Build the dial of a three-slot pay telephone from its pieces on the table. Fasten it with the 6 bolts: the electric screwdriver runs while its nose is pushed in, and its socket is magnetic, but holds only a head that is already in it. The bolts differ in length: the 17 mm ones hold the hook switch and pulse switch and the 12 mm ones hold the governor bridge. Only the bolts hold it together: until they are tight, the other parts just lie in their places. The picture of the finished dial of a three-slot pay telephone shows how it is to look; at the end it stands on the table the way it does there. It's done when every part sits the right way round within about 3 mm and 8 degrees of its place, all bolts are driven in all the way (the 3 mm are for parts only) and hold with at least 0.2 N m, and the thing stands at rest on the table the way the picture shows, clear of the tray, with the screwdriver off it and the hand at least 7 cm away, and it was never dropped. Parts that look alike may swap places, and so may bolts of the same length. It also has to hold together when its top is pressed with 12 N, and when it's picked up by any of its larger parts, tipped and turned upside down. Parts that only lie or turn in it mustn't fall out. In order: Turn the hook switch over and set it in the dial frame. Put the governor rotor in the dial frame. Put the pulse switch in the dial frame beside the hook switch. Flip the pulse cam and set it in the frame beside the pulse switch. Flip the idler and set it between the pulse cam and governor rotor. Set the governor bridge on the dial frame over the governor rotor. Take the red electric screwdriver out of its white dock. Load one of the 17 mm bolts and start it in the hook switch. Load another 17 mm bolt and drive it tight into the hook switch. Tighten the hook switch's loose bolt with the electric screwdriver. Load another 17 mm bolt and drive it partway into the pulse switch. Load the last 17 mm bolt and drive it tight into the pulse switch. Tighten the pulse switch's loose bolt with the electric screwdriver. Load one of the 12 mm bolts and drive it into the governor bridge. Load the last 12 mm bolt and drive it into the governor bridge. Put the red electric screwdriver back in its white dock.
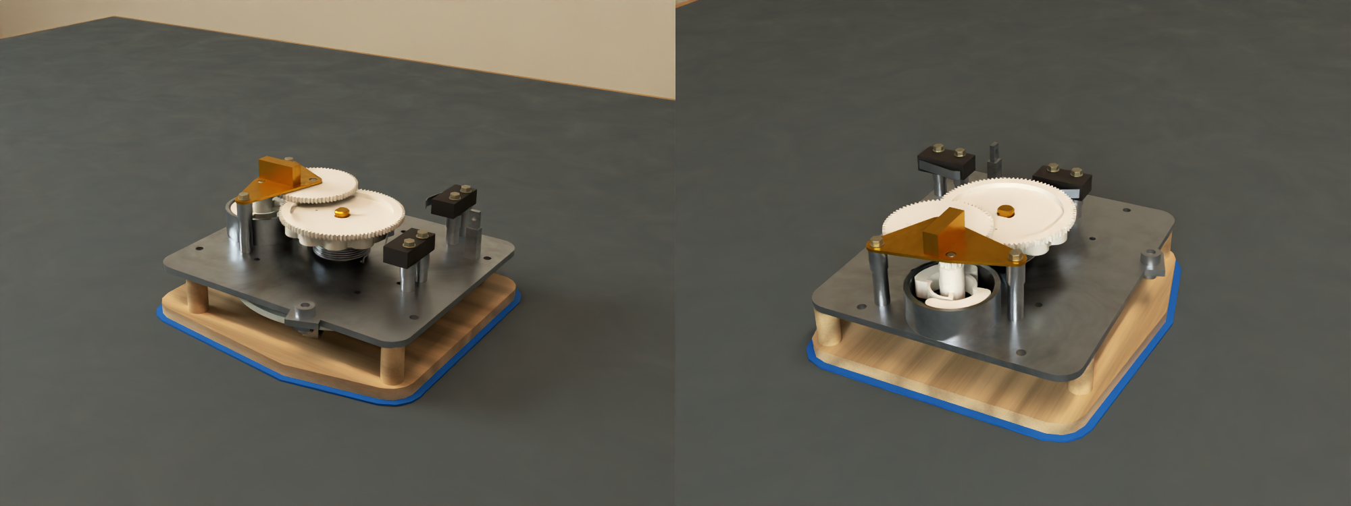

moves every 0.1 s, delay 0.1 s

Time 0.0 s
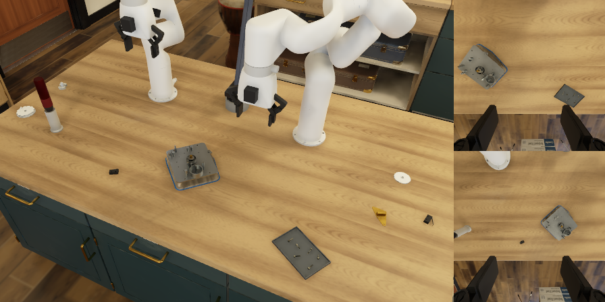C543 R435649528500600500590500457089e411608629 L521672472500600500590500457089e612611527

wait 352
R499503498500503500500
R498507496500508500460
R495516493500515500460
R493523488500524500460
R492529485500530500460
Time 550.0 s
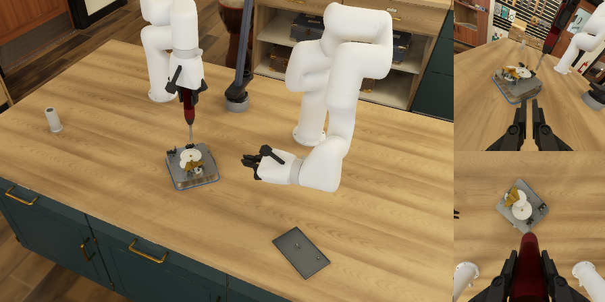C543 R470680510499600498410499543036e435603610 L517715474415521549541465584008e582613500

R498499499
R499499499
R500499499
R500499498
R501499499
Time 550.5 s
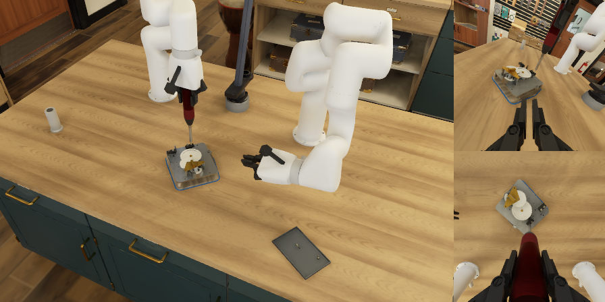C543 R470681509499600498410500543036e435603610 L517715474415521549541465584008e582613500

R501500499
R501500500
R500500501
hold
R500499501
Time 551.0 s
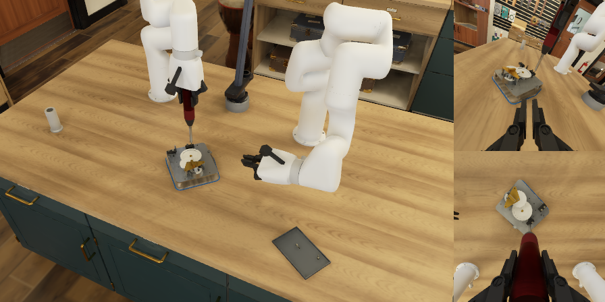C543 R470681509499600498410500543036e435603610 L517715474415521549541465584008e582613500

hold
hold
hold
hold
hold
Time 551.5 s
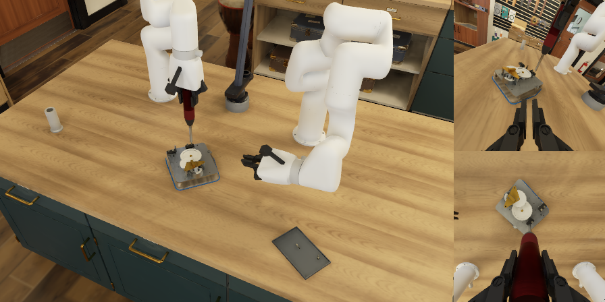C543 R470681509499600498410500543036e435603610 L517715474415521549541465584008e582613500

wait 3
R500499499
hold
hold
R500500501
hold
R500501501
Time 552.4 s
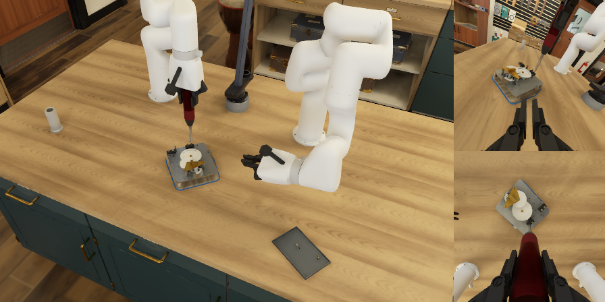C543 R470682509499600498410500543036e435603610 L517715474415521549541465584008e582613500

R500500500
R500501500
R500501500
R500502500
R500501500
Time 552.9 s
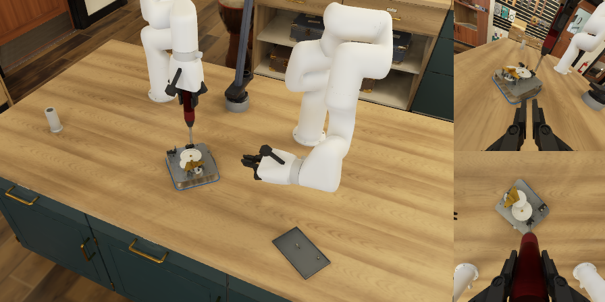C543 R470683509499600498410500543036e435603610 L517715474415521549541465584008e582613500

R500499500
hold
hold
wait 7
R500499501
R500501501
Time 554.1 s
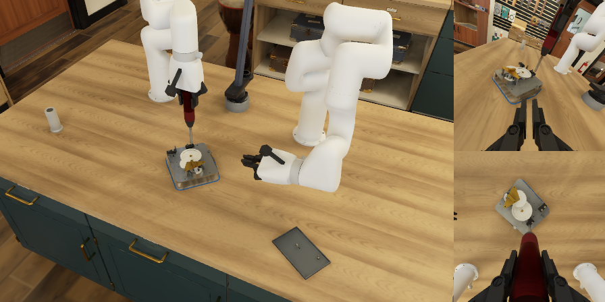C543 R470683509499600498410500543036e435603610 L517715474415521549541465584008e582613500

R500502501
R500499500
hold
hold
hold
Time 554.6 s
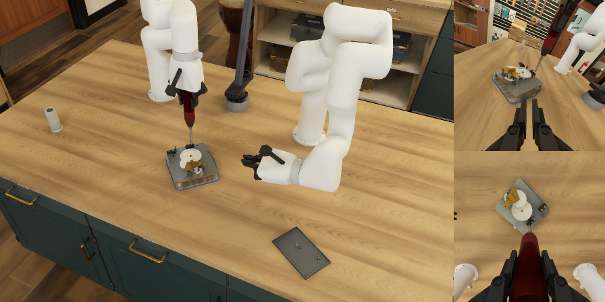C543 R470683509499600498410500543036e435603610 L517715474415521549541465584008e582613500

hold
hold
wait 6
R500499499
hold
R500499499
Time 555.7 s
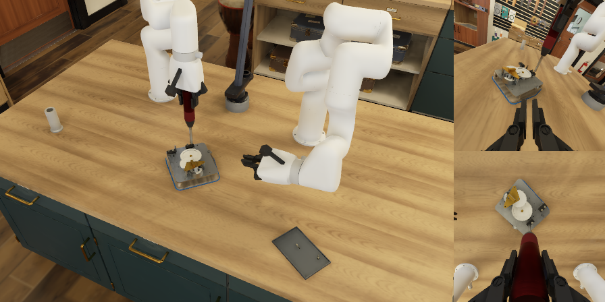C543 R470683509499600498410500543036e435603610 L517715474415521549541465584008e582613500

R501500500
hold
R501499501
hold
R500499501
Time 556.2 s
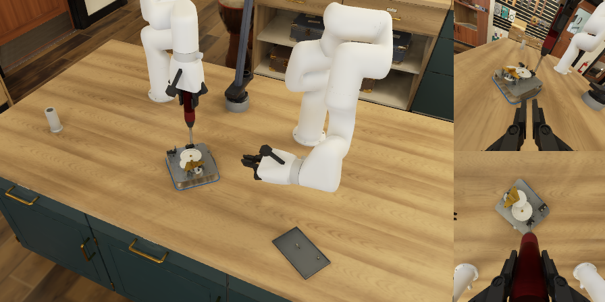C543 R470683509498600498410499543036e435603609 L517715474415521549541465584008e582613500

hold
R499499500
R498500500
hold
R499500499
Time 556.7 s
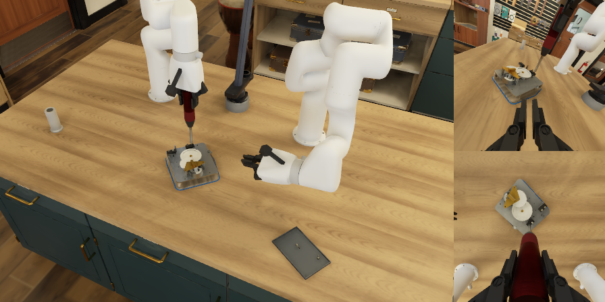C543 R470683509499600498410500543036e435603610 L517715474415521549541465584008e582613500

hold
R500500498
R501499499
hold
R502499500
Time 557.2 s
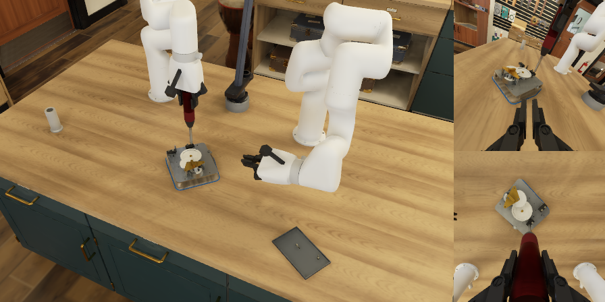C543 R470683509499600499410500544036e435603609 L517715474415521549541465584008e582613500

R502499500
R502499501
R500499502
hold
R499499501
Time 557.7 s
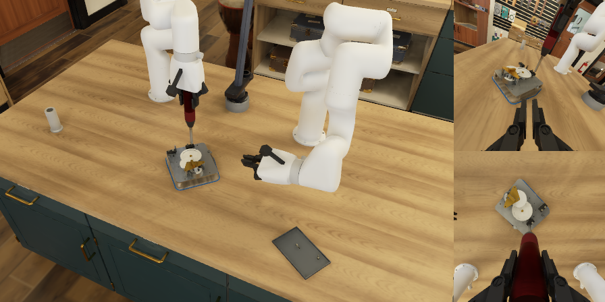C543 R470683509498600498410499543036e435603610 L517715474415521549541465584008e582613500

hold
R499499499
hold
hold
hold
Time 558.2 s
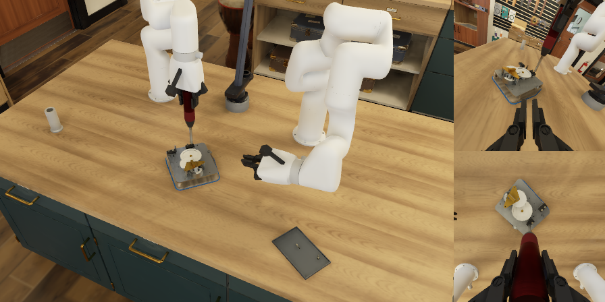C543 R470683509499600498410500543036e435603610 L517715474415521549541465584008e582613500

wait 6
R500499499
R500500498
hold
hold
R501499500
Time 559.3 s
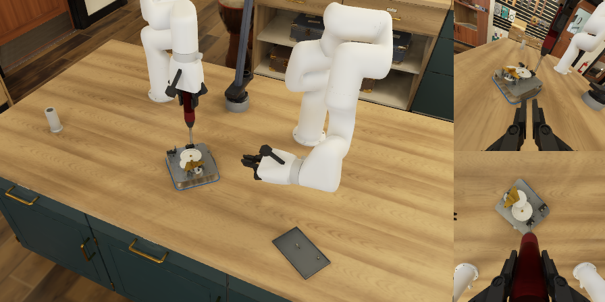C543 R470683509499600499410499543036e435603609 L517715474415521549541465584008e582613500

R501499501
hold
R501499501
R500499501
R499499501
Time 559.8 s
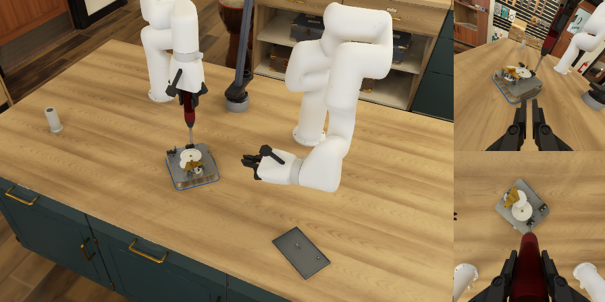C543 R470683509498600498410499544036e435603609 L517715474415521549541465584008e582613500

hold
R498500500
R498500499
hold
R500500498
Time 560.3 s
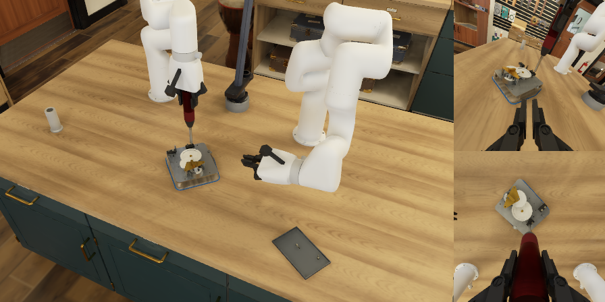C543 R469683509499600498410500543036e435603610 L517715474415521549541465584008e582613500

hold
R501500499
R502500500
R502499500
R502499501
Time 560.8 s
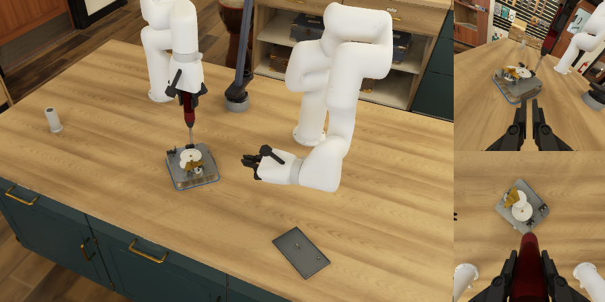C543 R470683509499600499410499544036e435603609 L517715474415521549541465584008e582613500

R501499501
R501499502
R499499502
hold
R499499499
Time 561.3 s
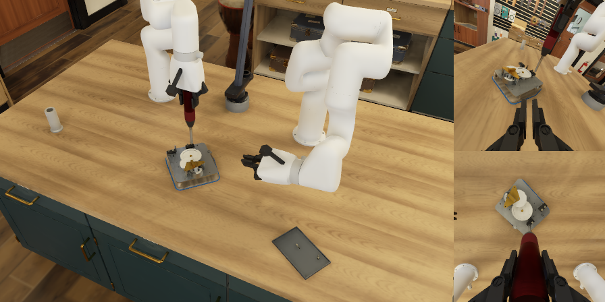C543 R470683510498600498410500543036e435603610 L517715474415521549541465584008e582613500

R499499498
hold
hold
hold
hold
Re506500503
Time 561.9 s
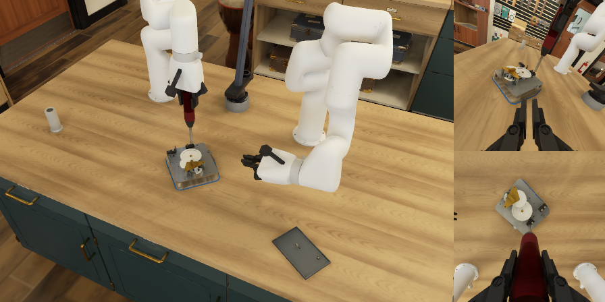C543 R470683509499600498410500543036e435603609 L517715474415521549541465584008e582613500

hold
hold
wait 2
R500499499
R500499498
R501500498
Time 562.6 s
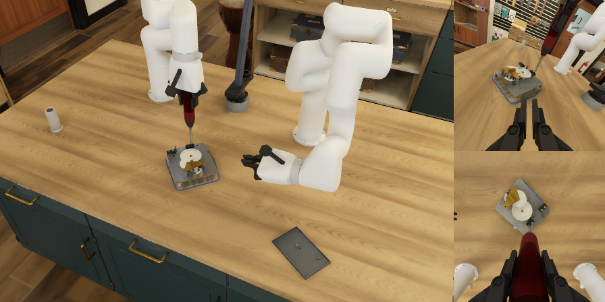C543 R470683509499600499410500543036e436603610 L517715474415521549541465584008e582613500

hold
R501500500
R501499501
R501499502
R500499502
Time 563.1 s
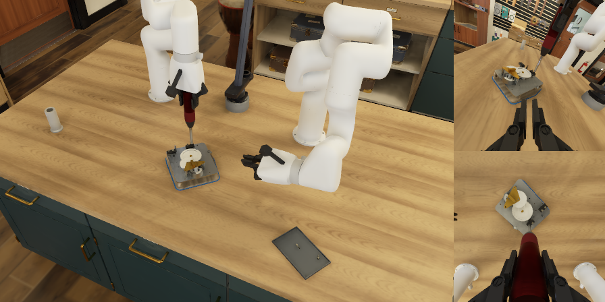C543 R470683509498600499410499544036e436603609 L517715474415521549541465584008e582613500

hold
R499499500
R498499500
hold
R498500499
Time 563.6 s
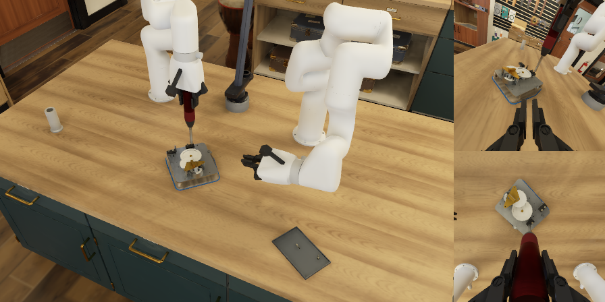C543 R470683509499600498410500543036e436603610 L517715474415521549541465584008e582613500

R499500498
R500500498
R501500498
R502499499
hold
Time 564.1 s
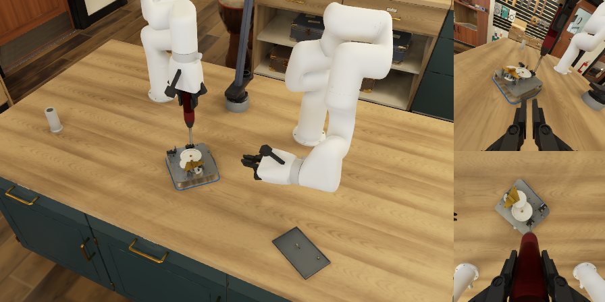C543 R470683509499600499410499544036e436603609 L517715474415521549541465584008e582613500

R502499501
R502499501
R501499502
R500499502
R499499501
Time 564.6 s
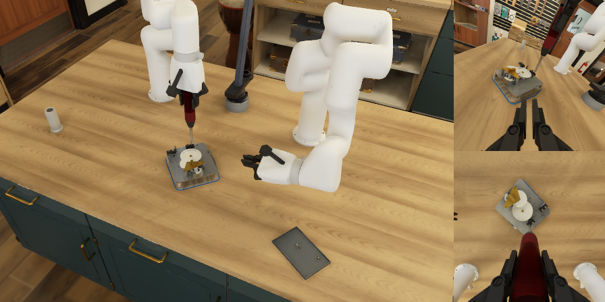C543 R470683509498600498410499543036e436603609 L517715474415521549541465584008e582613500

R499499501
R499499499
hold
hold
R500499499
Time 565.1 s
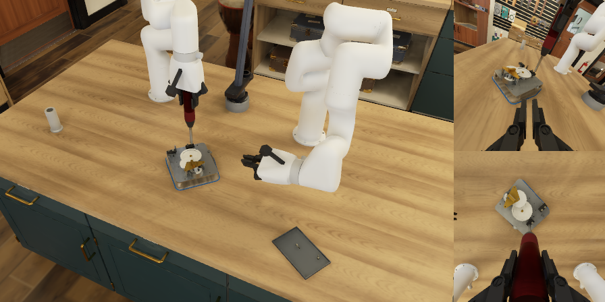C543 R470683509498600498410499543036e436603610 L517715474415521549541465584008e582613500

hold
hold
hold
hold
hold
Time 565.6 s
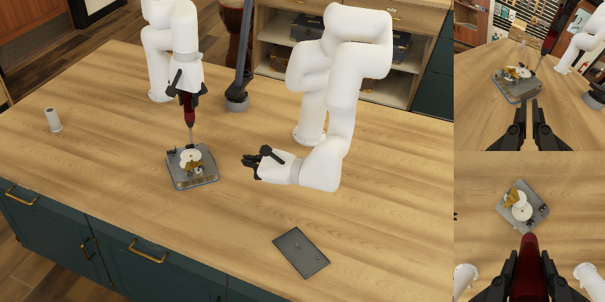C543 R470683509499600499410499543036e436603609 L517715474415521549541465584008e582613500

hold
hold
R500498500
R500497500
R500496500
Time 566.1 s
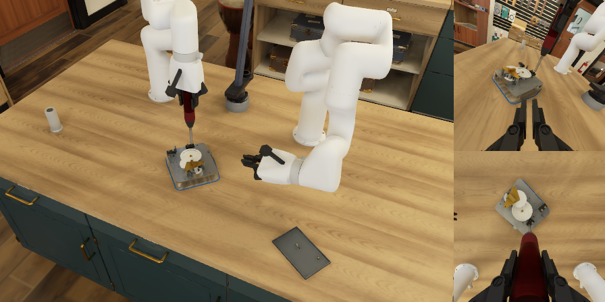C543 R470683509499600499410499543036e436603609 L517715474415521549541465584008e582613500

hold
hold
hold
hold
hold
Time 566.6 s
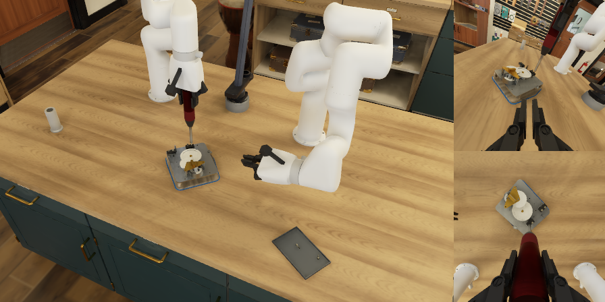C543 R470682509499600498410500543036e436603610 L517715474415521549541465584008e582613500

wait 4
R500498499
R500499498
R500500498
R500501499
R500501500
R500502501
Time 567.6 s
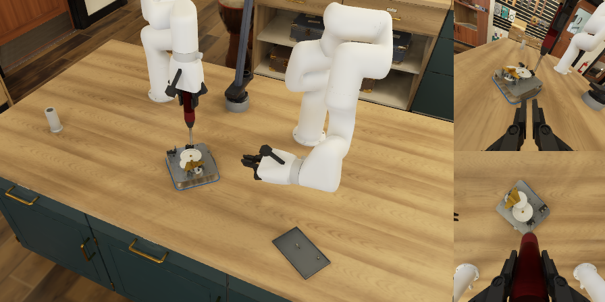C543 R470682508499600498410500543036e436603609 L517715474415521549541465584008e582613500

R500499500
hold
R500499500
hold
hold
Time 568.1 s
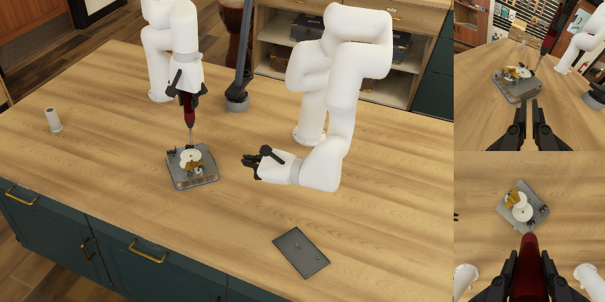C543 R470683508499600498410500543036e436603609 L517715474415521549541465584008e582613500

hold
hold
hold
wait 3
R499499501
R499499503
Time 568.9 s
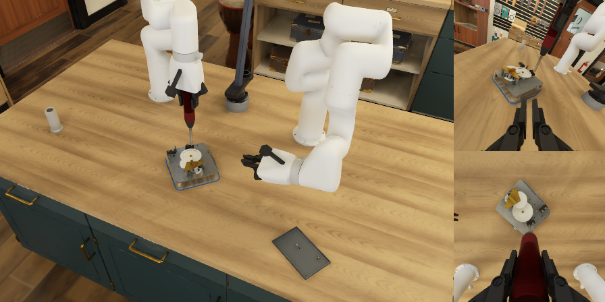C543 R470683508499600498410500543036e436603609 L517715474415521549541465584008e582613500

hold
R501499501
R501500500
hold
R501500501
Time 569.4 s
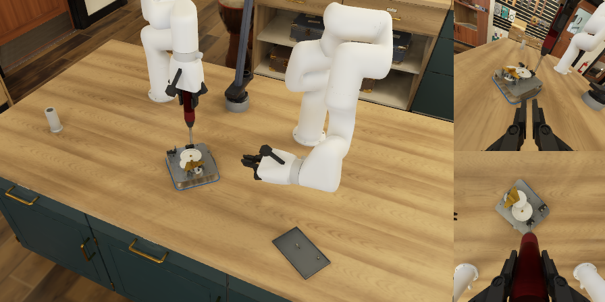C543 R470683509498600498410499543036e436603610 L517715474415521549541465584008e582613500

hold
R500499501
R499499501
hold
R498499500
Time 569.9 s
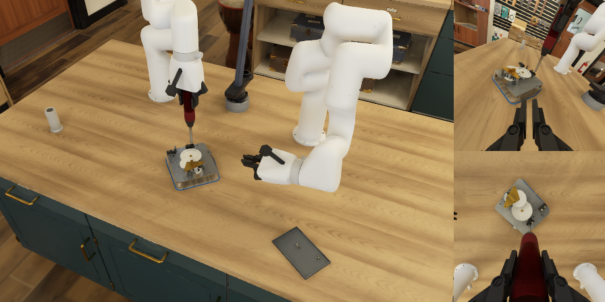C543 R470683510499600498410500543036e436603610 L517715474415521549541465584008e582613500

hold
R499500499
R500500498
hold
R501500499
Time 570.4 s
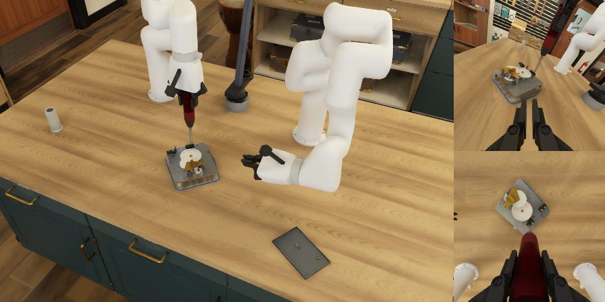C543 R470683509499600499410500543036e436603610 L517715474415521549541465584008e582613500

hold
R502499500
R502499501
hold
R501499502
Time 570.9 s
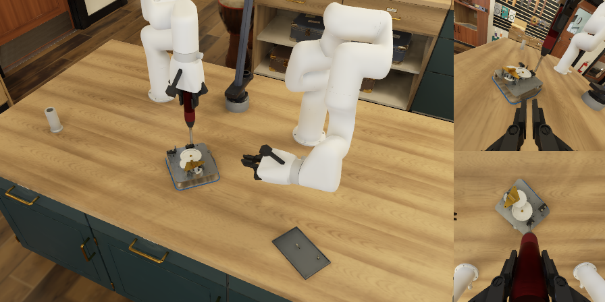C543 R470683509498600498410499543036e436603610 L517715474415521549541465584008e582613500

R499499502
hold
R498499500
R499499499
R499499498
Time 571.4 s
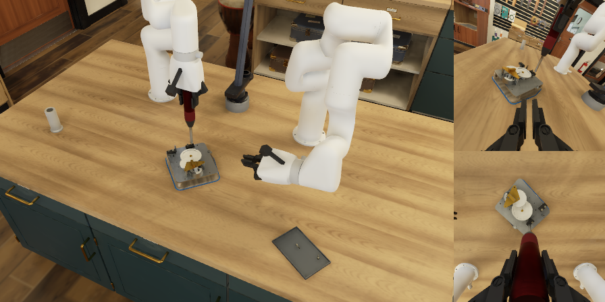C543 R470683510499600498410500543036e436603611 L517715474415521549541465584008e582613500

R500499499500500500500
hold
hold
hold
hold
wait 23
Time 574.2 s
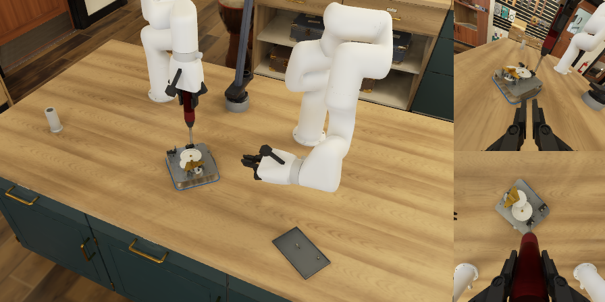C543 R470683509499600498410500543036e436603610 L517715474415521549541465584008e582613500

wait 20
R500500500
R500502500
R500504500
R500505500
R500505500
R500505500
R500505501
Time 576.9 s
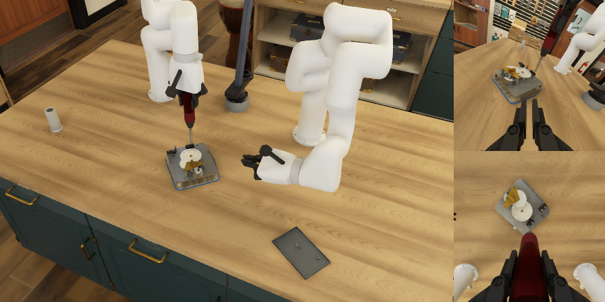C543 R470684509499600499410499543036e436603610 L517715474415521549541465584008e582613500

R500505501
hold
hold
R500505501
R500506501
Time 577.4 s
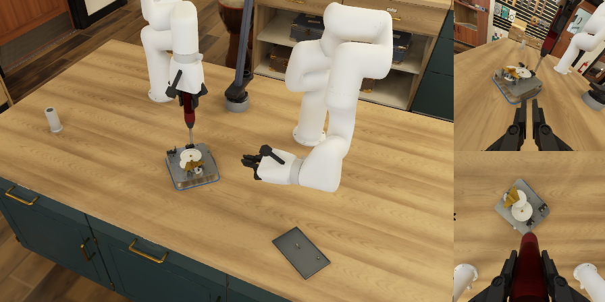C543 R470684509498600499410499543036e436603609 L517715474415521549541465584008e582613500

hold
hold
hold
hold
R499506500
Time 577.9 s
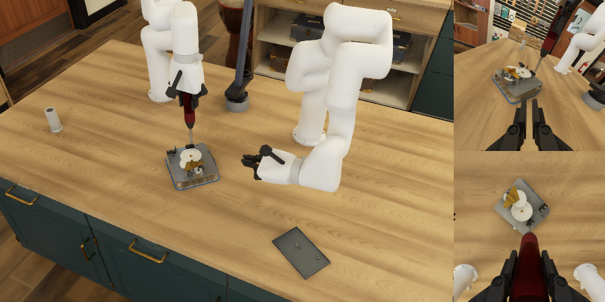C543 R470684509498600498410499543036e436603609 L517715474415521549541465584008e582613500

hold
hold
R500505501
hold
R500506501
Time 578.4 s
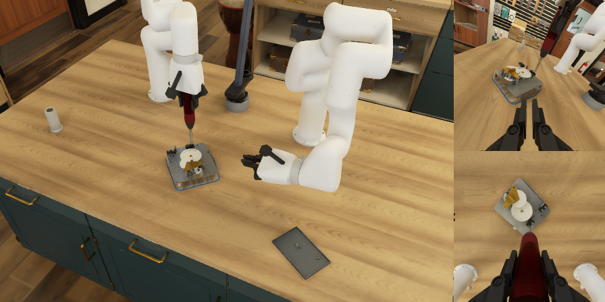C543 R470684509499600499410499543036e436603609 L517715474415521549541465584008e582613500

hold
hold
hold
hold
hold
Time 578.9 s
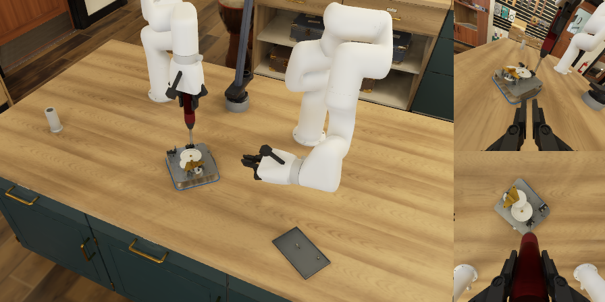C543 R470685509499600499410499543036e436603609 L517715474415521549541465584008e582613500

hold
hold
hold
R500506501
hold
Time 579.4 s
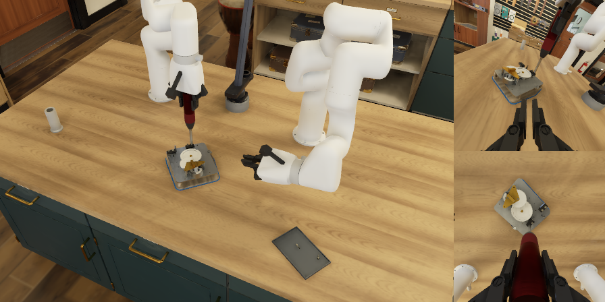C543 R470685509499600499410499543036e436603609 L517715474415521549541465584008e582613500

hold
hold
hold
hold
R500506501
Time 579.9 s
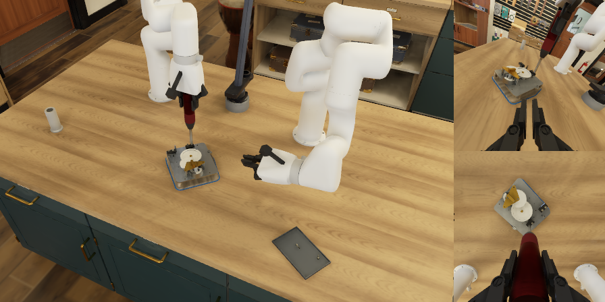C543 R470685509498600499410499543036e436603609 L517715474415521549541465584008e582613500

hold
hold
hold
hold
hold
